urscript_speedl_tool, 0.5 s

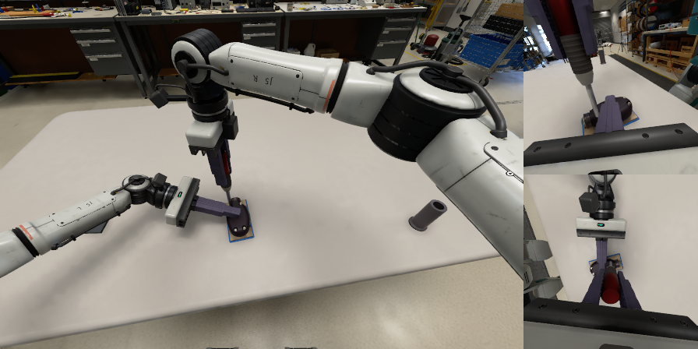R -93 356 329, 0 100 1, 18 -1 98, 29. L -73 477 297, 95 31 -8, -9 0 -100, 0. Base. Head 0 47. Camera 534, 0 73 68, 100 0 0

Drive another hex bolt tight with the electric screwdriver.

speedl(in_tool([0.000, 0.001, 0.003, 0.00, 0.00, 0.00]), a=5) # right
rq_move(255) # right
speedl(in_tool([0.000, 0.000, 0.000, 0.00, 0.00, 0.00]), a=5) # left
rq_move(255) # left
set_base([0.000, 0.000, 0.000])
set_head([0.00, 0.00])
